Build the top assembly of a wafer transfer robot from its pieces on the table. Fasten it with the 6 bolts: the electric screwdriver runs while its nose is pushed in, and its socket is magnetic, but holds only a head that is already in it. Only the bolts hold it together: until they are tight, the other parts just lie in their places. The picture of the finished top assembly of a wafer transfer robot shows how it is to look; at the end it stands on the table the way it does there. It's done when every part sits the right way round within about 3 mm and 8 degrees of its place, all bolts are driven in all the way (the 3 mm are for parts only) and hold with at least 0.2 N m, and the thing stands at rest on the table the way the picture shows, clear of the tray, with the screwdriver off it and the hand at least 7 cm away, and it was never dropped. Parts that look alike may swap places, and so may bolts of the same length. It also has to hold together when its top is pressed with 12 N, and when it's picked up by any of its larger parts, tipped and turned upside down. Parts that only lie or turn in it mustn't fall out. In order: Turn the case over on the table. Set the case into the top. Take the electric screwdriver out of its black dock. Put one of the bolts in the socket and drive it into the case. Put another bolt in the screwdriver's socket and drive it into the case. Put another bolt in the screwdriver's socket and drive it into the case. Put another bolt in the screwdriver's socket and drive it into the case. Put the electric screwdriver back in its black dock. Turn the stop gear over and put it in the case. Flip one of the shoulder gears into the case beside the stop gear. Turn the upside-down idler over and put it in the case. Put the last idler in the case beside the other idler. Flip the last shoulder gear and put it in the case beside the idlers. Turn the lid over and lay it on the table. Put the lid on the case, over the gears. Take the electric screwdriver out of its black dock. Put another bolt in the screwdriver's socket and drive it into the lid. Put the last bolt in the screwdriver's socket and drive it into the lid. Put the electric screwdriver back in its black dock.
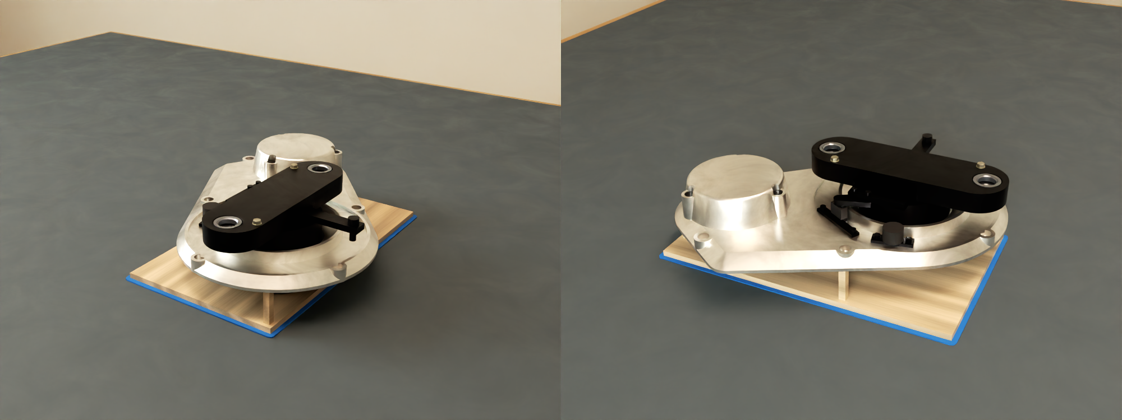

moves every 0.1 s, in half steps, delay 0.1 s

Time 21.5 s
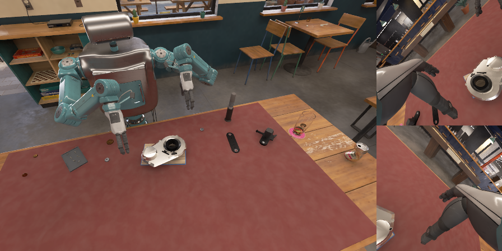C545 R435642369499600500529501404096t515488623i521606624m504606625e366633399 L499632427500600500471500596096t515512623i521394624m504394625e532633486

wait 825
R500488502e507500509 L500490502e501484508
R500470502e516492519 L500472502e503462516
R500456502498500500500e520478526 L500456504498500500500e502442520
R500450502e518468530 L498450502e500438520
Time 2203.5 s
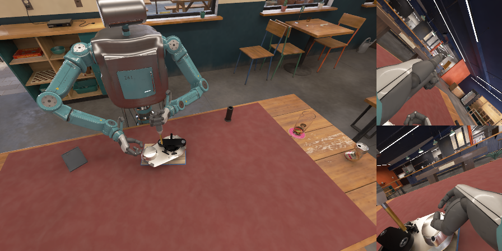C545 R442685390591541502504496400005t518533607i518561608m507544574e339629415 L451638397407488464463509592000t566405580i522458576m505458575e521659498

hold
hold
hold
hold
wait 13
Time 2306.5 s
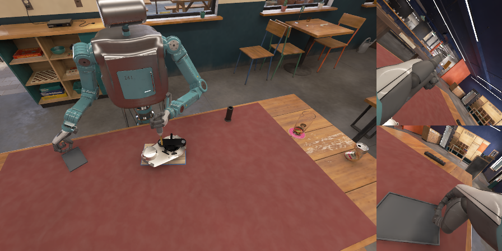C545 R327706401508597475409497459000t519540606i519552608m507545563e339669496 L451641397407488464463510592000t567406580i522459576m505458575e519661499

hold
Rt500506497
hold
hold
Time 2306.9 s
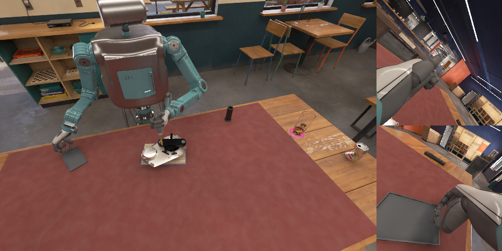C545 R327706401508597475409497459000t519540606i520552608m507545563e339669496 L451641397407488464463510592000t567406580i522459576m505458575e519661499

hold
Ri500495497
hold
hold
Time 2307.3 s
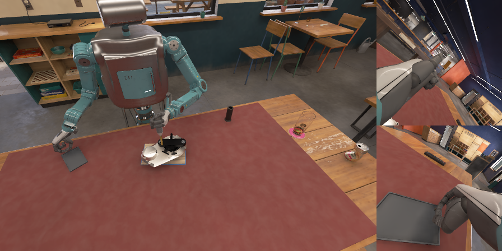C545 R327706401508597475409497459000t518541606i519553608m507545563e339669496 L451641397407488464463510592000t567406580i522459576m505458575e519661499

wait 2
L502506500
L502504500
L500502500
L500502500
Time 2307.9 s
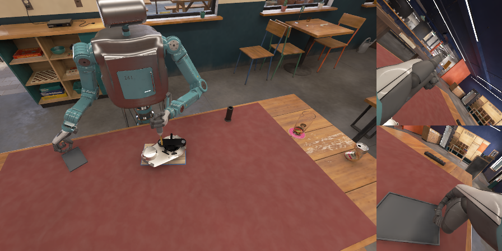C545 R327706401508597475409497459000t518541606i519553608m507545563e339669496 L451641397407488464463510592000t567406580i522459576m505458575e519661499

L500502500
Ri501495497
hold
hold
Rt501505498
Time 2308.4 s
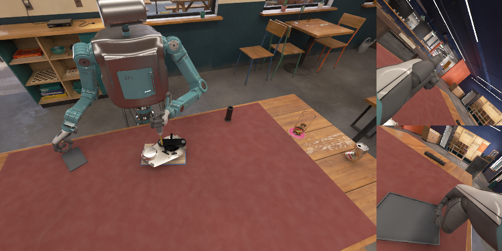C545 R327706401508597475409497459000t518541606i519553608m507545563e339669496 L451641397407488464463510592000t567406580i522459575m505458575e519661499

hold
hold
hold
Rt501505497
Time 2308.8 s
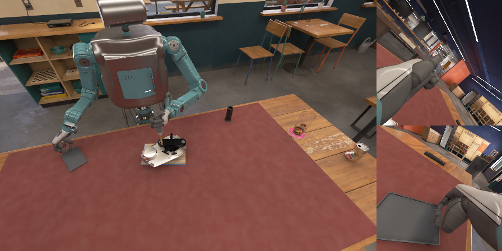C545 R327706401508597475409497459000t518541606i519553608m507545563e339669496 L451641397407488464463510592000t567406580i522459575m505458575e519661499

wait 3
L500506498
L500508498
L500508500
hold
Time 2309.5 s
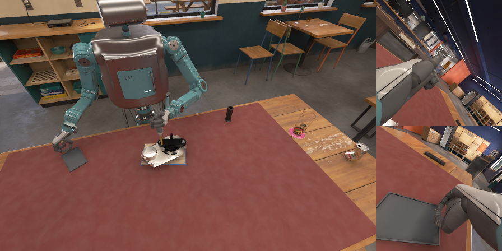C545 R327706401508597475409497459000t518541606i519553608m507545563e339669496 L451641396407488464463510592000t567406580i522459575m505458575e519661499

hold
L500508500
hold
hold
L500508500i500500494
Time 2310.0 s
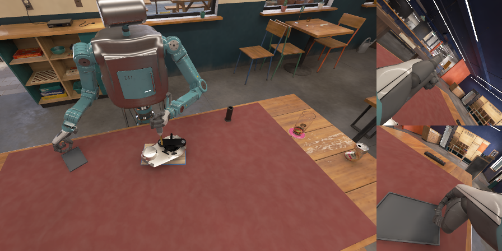C545 R327706401508597475409497459000t518541606i519553608m507545563e339669496 L451641396407488464463510592000t567406580i522458576m505458575e519661499

hold
hold
hold
hold
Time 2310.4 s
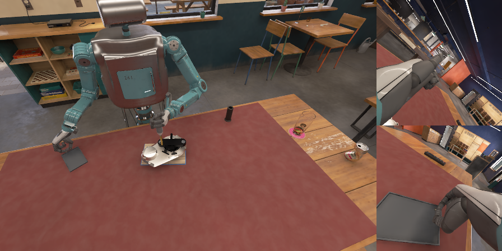C545 R327706401508597475409497459000t518541606i519553608m507545563e339669496 L451641396408488464463510592000t567406580i522459575m505458575e519661499

hold
hold
L502510500
hold
hold
L500508498
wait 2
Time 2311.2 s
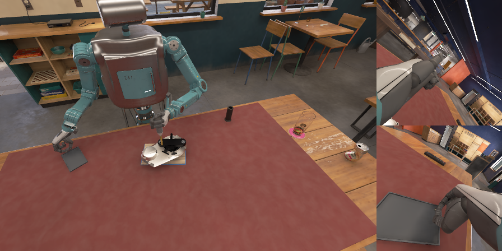C545 R327706401508597475409497459000t518541606i519553608m507545563e339669496 L451641396407488464463510592000t567406580i522459575m505458575e519661499

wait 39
Rt500505497
hold
hold
hold
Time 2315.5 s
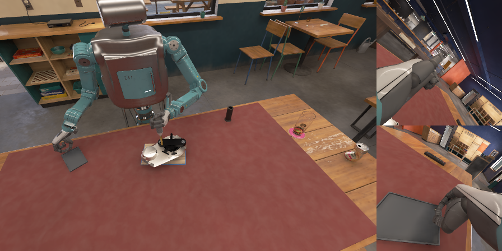C545 R327706401508597475409497459000t518541606i519553608m507545563e339669496 L451641396407488464463510592000t567406580i522459575m505458575e519661499

hold
hold
hold
hold
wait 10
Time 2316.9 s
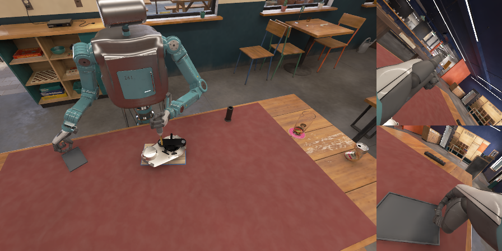C545 R327706401508597475409497459000t518541606i519553608m507545563e339669496 L451641396407488464463510592000t567406580i522459575m505458575e519661499

hold
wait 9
R502498500 L500506500
R508490499498498498500 L500500500
R516478499495494494500 L500494500
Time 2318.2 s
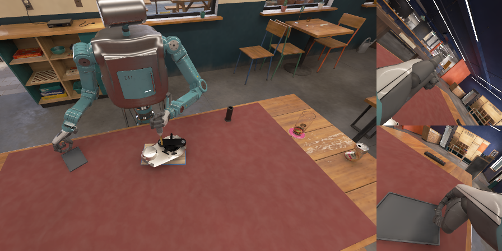C545 R327705401508597475409497459000t518541606i519553608m507545563e339669496 L451641396407488464463510592000t567406580i522459575m505458575e519661499

R526472500491490485500 L500484500
R534472499490486479500 L496474502
R542474498486482477500 L488462501
R546476498484480475500 L480462500500502500500
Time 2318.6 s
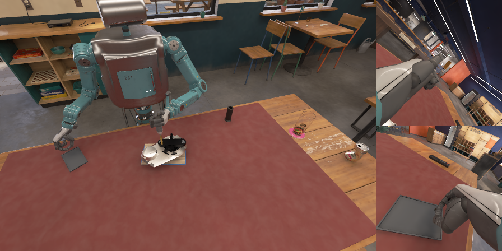C545 R332700400519594471412503453000t518541606i519553608m507545563e338668499 L451638396408488464463509592000t566406580i521459575m505458575e518661499

R550476498484480471500 L470460499500504500500
R552478498484478471500 L464456499498504500500
R552482496482478472500e482484523 L460458499498504500500
R553484494482480472500 L460460499
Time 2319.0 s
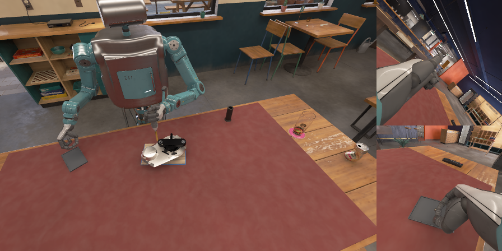C545 R344695400541584466422514439000t518541606i519553608m507545563e336666504 L445630396407487466465509593000t566406580i521459575m505458575e514663495

R554484497484480471500 L456462498500504498500
R554482497484478471500 L454462498500504498500
R554482497482478470500 L452464498500504500500
R554486497482480470500 L452466498498504500500
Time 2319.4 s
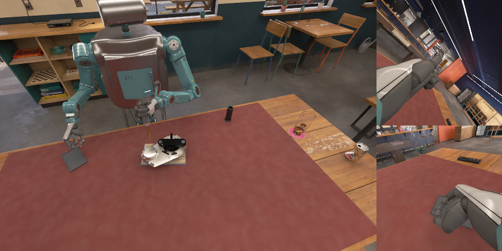C545 R356691399563569464436520426000t518541606i519553608m507545563e332663507 L435622396406487469467510594000t566406580i521459575m505458575e506664489

R555486495484480473500 L452466500498504498500
R555484493484478473500 L454468500
R557486495484478471500 L450468500500504500500
R559488495482480470500 L448468498
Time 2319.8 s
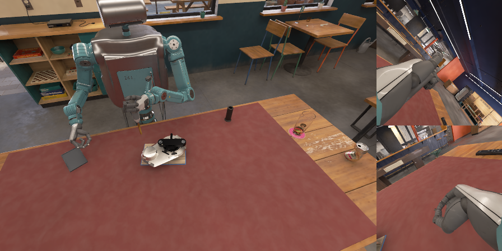C545 R369686398580550468453522415000t518541606i519553608m507545563e327661506 L425615396405486471470511595000t566406580i521459575m505458575e497665483

R561486495482480472500 L450468498498504498500e460492471
R559486495484480473500i501494496 L452470500498504498500
R547488496488482477500 L460476501
R536492497490486481500e437464432 L468482499500502500500e477494482
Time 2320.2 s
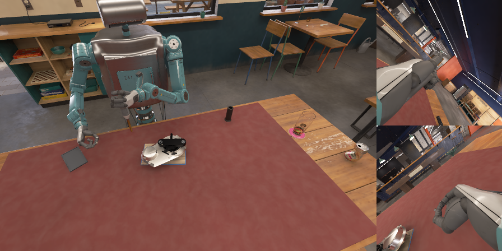C545 R382683397593529477470519406000t518541606i519553608m507545563e319658499 L415608396404486474473512595000t566406580i521459575m505458575e487664477

R531496495491490485500 L474484500
R533498495491488483500 L472482498500502500500e490488477
R547492496488484477500 L462476499500504498500e491480469
R556484499484480473500 L456474500e487476467
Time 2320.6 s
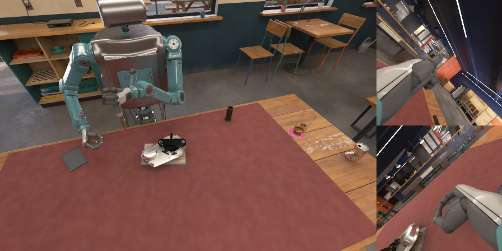C545 R390681396597516484482516403000t518541606i519552608m507545563e315657491 L408605395404485476474512596000t566406580i521459575m505458575e483662473

R558484497482478472500i501495497 L456476498500504500500e487478469
R559486495484480473500 L460480497e490478471
R557490495486482475500 L468482499498502498500e496478474
R549492496488484479500 L474486500498502498500e500480478
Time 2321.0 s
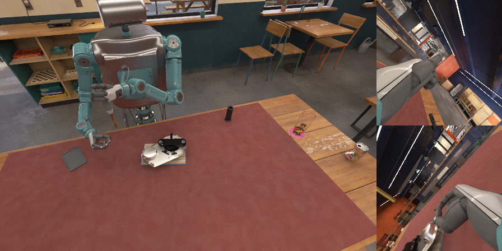C545 R402677396600494498498507400000t518541606i519552608m507545563e336669490 L399600395404485478477512596000t566406580i521459575m505458575e480657467

R536494497489488485500t501506497e535514471 L478488500e500484482
R524496496493492489500 L486492499
L492496499
hold
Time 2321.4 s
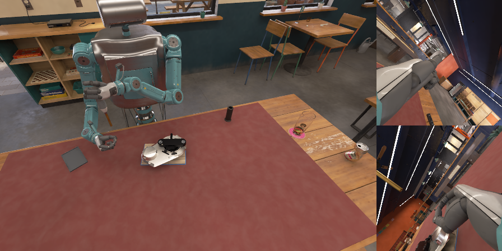C545 R410675396598481508508498400000t518541606i519552608m507545563e345672484 L394597395403485479478513597000t566406580i521459575m505458575e479654463

hold
hold
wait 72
Rt502506496
hold
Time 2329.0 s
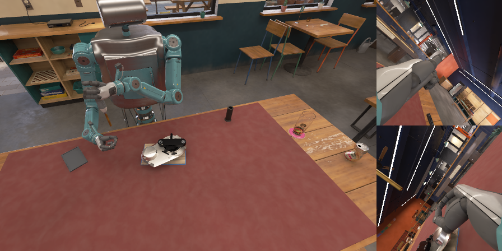C545 R410675396598481508508498400000t518541606i519553608m507545563e345672484 L394597395403485479477513597000t566406580i521459575m505458575e479654463

hold
hold
hold
hold
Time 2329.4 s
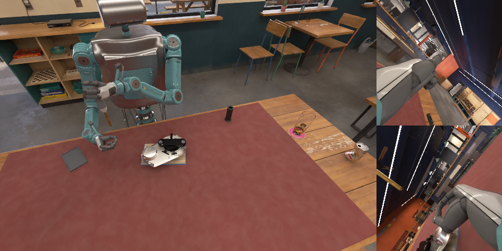C545 R410675396598481508508498400000t518541606i519553608m507545563e345672484 L394597395403485479477513597000t566406580i521459575m505458575e479654463

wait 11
R500500500500498500500 L500500502e508496497
R500500500500494498500 L500510502500502500500e520496496
R500500500500488498500 L500524500500504500500e530494497
R500502498502482496500 L500538498500506498500e536496499
R500500498502476496500 L500544502498508498500e536498501
